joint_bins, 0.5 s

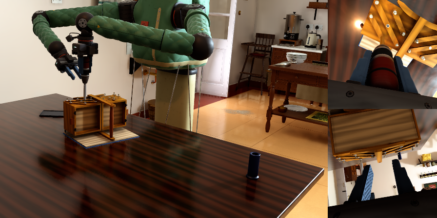R joints 79 53 -99 117 -71 27 140, 673 -46 237, 8 83 -56, -99 10 0, 33. L joints 76 40 -73 101 81 -98 149, 796 153 311, 1 -2 -100, -100 0 -1, 35. Torso joints 756. Camera 1955 1449 631, -78 -57 -27, -60 80 5

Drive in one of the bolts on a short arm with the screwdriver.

128 128 128 128 128 128 128 77 128 128 128 127 128 128 127 59 127
